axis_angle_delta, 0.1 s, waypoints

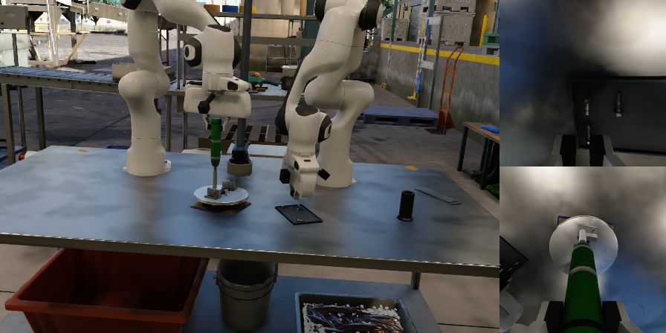R 459 -38 1033, 1 -1 -100, -26 -97 1, 30. L 380 209 810, -12 -6 -99, 93 34 -14, 10. Camera 1883 149 1309, -96 -6 -27, -7 100 4

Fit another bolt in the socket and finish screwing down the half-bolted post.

right position: 0.0 0.0 0.1; gripper: 0.0
left position: 0.1 -0.1 -0.2; rotation: -0.23 -0.94 0.24 0.2
